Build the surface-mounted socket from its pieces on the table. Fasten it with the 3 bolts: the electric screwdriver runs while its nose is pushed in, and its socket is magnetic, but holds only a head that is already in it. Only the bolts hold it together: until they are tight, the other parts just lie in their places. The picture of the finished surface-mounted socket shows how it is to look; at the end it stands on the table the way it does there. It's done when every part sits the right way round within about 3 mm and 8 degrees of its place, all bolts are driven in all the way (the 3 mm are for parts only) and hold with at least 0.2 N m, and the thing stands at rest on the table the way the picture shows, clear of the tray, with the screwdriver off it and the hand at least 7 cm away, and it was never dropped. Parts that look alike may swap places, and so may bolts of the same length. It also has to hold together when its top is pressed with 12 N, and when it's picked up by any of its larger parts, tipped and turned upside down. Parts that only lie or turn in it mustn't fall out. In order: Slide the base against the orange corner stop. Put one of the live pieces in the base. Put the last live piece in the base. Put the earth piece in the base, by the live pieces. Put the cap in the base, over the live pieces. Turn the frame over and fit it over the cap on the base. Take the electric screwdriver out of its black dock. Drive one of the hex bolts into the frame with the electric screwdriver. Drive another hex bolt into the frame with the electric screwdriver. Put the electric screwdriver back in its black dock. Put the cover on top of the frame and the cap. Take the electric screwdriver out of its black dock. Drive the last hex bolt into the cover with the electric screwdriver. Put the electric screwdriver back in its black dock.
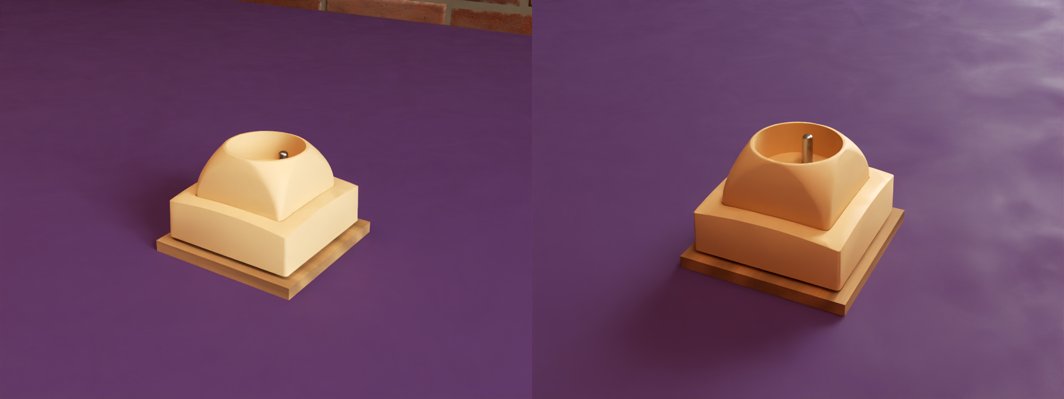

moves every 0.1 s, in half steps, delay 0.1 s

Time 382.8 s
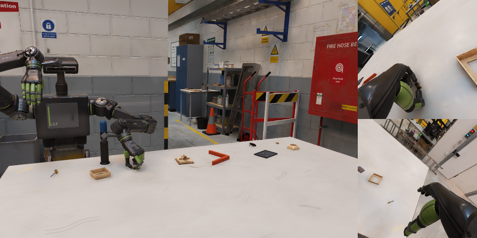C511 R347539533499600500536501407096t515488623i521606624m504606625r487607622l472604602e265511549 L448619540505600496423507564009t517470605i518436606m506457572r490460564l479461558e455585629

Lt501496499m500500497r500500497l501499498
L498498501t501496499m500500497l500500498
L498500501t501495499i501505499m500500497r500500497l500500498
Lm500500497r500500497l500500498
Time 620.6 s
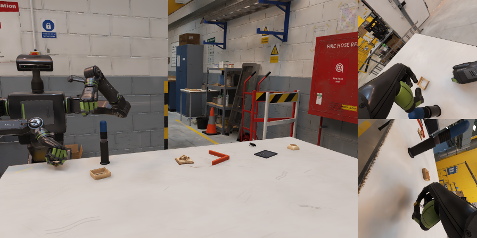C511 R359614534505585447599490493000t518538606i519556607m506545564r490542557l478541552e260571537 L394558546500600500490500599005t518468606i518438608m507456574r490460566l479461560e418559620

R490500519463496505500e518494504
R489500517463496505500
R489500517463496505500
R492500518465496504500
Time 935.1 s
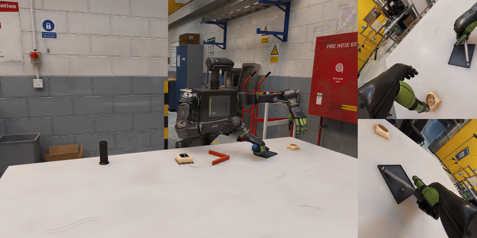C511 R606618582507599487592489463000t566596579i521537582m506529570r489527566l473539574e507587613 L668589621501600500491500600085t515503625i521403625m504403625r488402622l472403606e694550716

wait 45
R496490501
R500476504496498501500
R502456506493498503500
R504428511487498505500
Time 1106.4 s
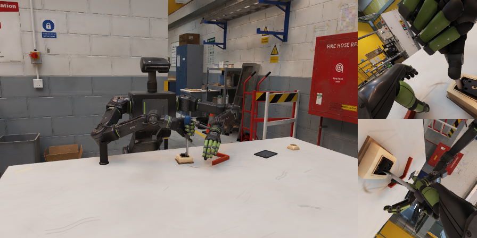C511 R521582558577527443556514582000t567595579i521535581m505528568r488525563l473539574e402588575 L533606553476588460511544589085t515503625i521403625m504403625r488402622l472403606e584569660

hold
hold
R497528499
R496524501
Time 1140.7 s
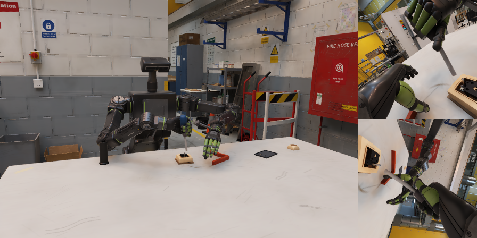C511 R517575544581538455555478580000t568595579i521535580m505527568r489525563l473539574e408591578 L533603552475588460511544589085t515503625i521403625m504403625r488402622l472403606e584564660

R498442501501500502500e501442502 L499444503e499444498
R498440501e501440502 L499442503e497444499
R497446503e501444504 L497448503e497450499
R497458503e500456506 L496460501e497460499
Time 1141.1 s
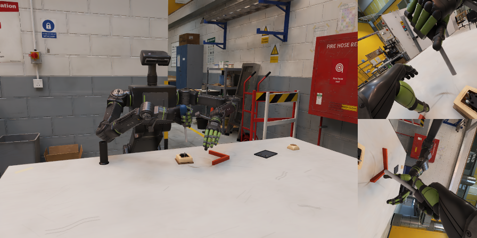C511 R517563544581538455555478580000t568595579i521535580m505527568r489525563l473539574e408579577 L533591552476588460511544589085t515503625i521403625m504403625r488402622l472403606e584552660

R496474501e501470508 L498474501
R498490501
hold
hold
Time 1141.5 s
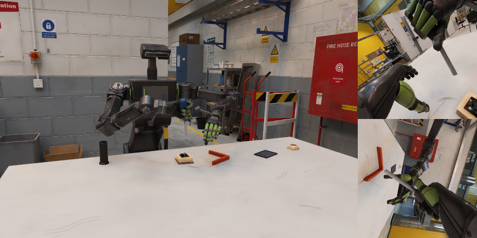C511 R517559544581538455555478580000t568595579i521535580m505527568r489525563l473539574e408576578 L533587552475588460511544589085t515503625i521403625m504403625r488402622l472403606e584548660

hold
hold
hold
hold
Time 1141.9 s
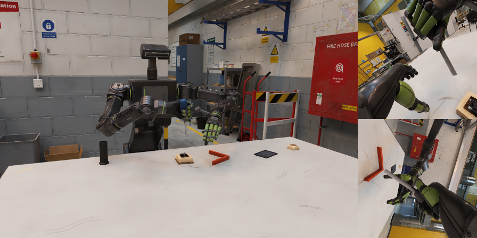C511 R517559544581538455555478580000t568595579i521535580m505527568r489525563l473539574e408576578 L533587552475588460511544589085t515503625i521403625m504403625r488402622l472403606e584548660

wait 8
R496492501499504503500 L503496507504498499500
R496486501499508503500 L510496515507496497500
R494476500495516504500 L522496530511492494500
R493468498492524507500 L536496544518490491500
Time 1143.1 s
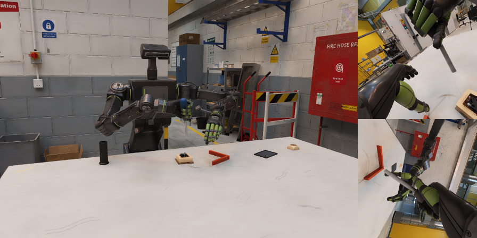C511 R517557543577538449561481577000t568595579i521535580m505527568r489525563l473539574e406574577 L536587556479591464509539592085t515503625i521403625m504403625r488402622l472403606e585546663

R492468496491530510500 L547496553524488489500
R491474499491534510500 L554498559526486488500
R490482497491536510500 L555500563527484488500
R493490498491536510500 L555500563527484488500
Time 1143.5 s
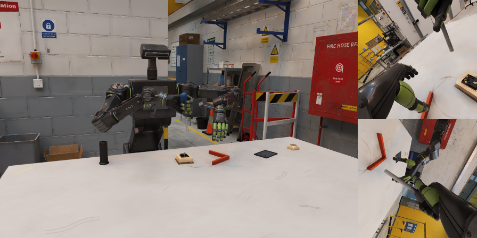C511 R515552542559539429579491561000t568595579i521535580m505527568r489525563l473539574e404569575 L548587569489597479501521598085t515503625i521403625m504403625r488402622l472403606e588541671

R492496496491536510500 L552500560527486488500
R492496495489536510500 L551500556526486488500
R492496495489536510500 L540500545520488490500
R492496495491534510500 L526500531514492493500
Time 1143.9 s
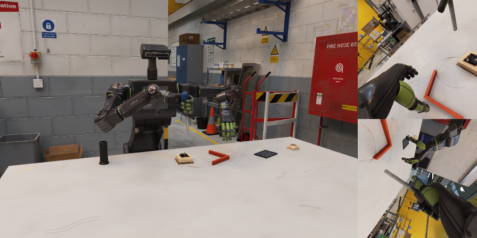C511 R513552540536536414592501539000t568595579i521535580m505527568r489525563l473539574e409569575 L559588581498600496492504600085t515503625i521403625m504403625r488402622l472403606e589539678

R492504495491534510500 L513500519509496495500
R491512493491534510500
R493532492491534510500
R493558494493530509500 L498496501
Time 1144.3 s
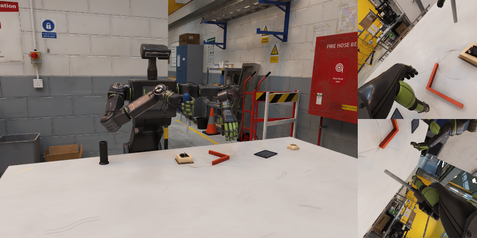C511 R511555538510531405598510514000t568595579i521535580m505527568r489525563l473539574e416570576 L562588583501600500490500600085t515503625i521403625m504403625r488402622l472403606e589538678

R494580496492526507500
R495588498492524507500
R496576500494520507500
R497554499497514503500
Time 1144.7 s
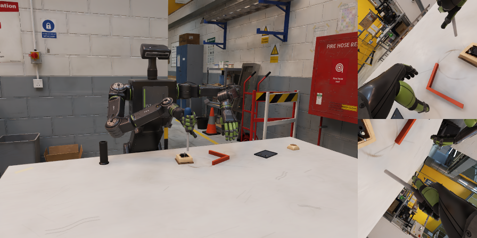C511 R509573537492526404599515496000t568595579i521535580m505527568r489525563l473539574e419579581 L562588583501600500490500600085t515503625i521403625m504403625r488402622l472403606e589538678

R497528499
R496508501500502500500
hold
hold
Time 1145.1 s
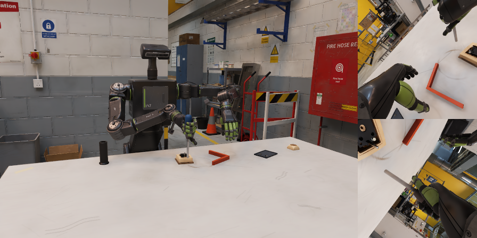C511 R509577536489525404598516492000t568595579i521535580m505527568r489525563l473539574e420582583 L562588583501600500490500600085t515503625i521403625m504403625r488402622l472403606e589538678

hold
B500501500
B500506500
R498496501 B500513500
B500521500
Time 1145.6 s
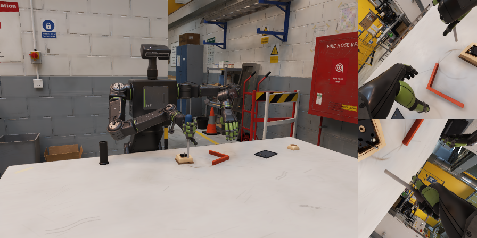C511 R511577537489525404598516492000t568595579i521535580m505527568r489525563l473539574e422581584 L563588584501600500490500600085t515503625i521403625m504403625r488402622l472403606e591538679

B500529500
B500535501
B500541501
B500546501
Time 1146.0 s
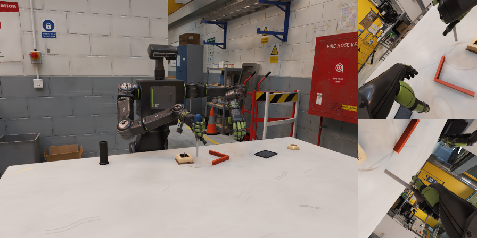C511 R525577542489525404598516493000t568595579i521535580m505527568r489525563l473539574e436581589 L578588589501600500490500599085t515503625i521403625m504403625r488402622l472403606e605538685

B500551500
B499555500
B499559501
B500562501
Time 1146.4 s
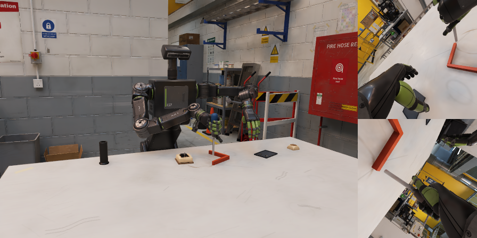C511 R547577551489525404598516493000t568595579i521535580m505527568r489525563l473539574e458581597 L600588598501600500490500599085t515503625i521403625m504403625r488402622l472403606e627538693

B500563501
B500563501
B500563501
B500562500
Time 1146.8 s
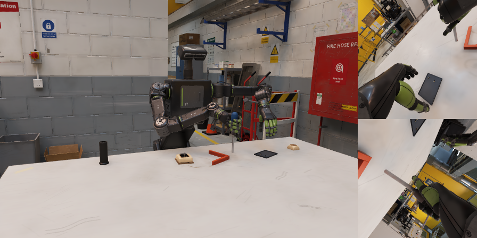C511 R574577561489525404598516493000t568595579i521535580m505527568r489525563l473539574e484581606 L626588608500600500489500599085t515503625i521403625m504403625r488402622l472403606e653538703

B500560500
B500557501
B499554501
B499549501
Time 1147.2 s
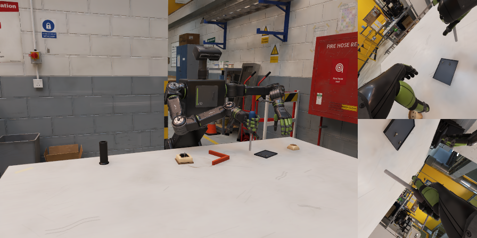C511 R597577570489525404598516493000t568595579i521535580m505527568r489525563l473539574e507581615 L650588617500600500489500599085t515503625i521403625m504403625r488402622l472403606e676538712

B500544500
B500538500
B500531500
B500524501
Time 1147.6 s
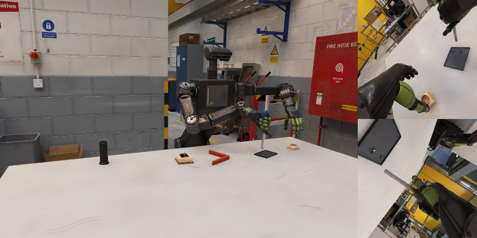C511 R613577576489525404598516493000t568595579i521535580m505527568r489525563l473539574e523581621 L666588623500600500489500599085t515503625i521403625m504403625r488402622l472403606e692538718

B500517501
B500510500
hold
hold
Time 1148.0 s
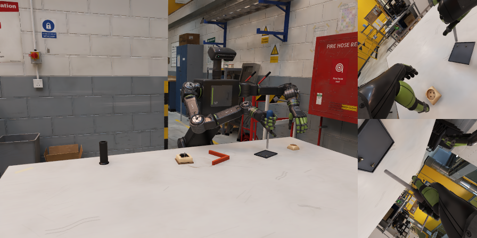C511 R618577578489525404598516493000t568595579i521535580m505527568r489525563l473539574e528581623 L670588625500600500489500599085t515503625i521403625m504403625r488402622l472403606e696538720

hold
hold
hold
hold
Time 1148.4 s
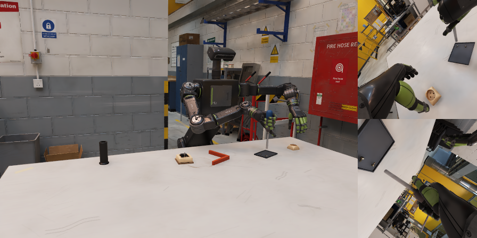C511 R618577577489525404598516493000t568595579i521535580m505527568r489525563l473539574e528581623 L670588625501600500489500599085t515503625i521403625m504403625r488402622l472403606e696538720

hold
hold
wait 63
R496500501
R496506500
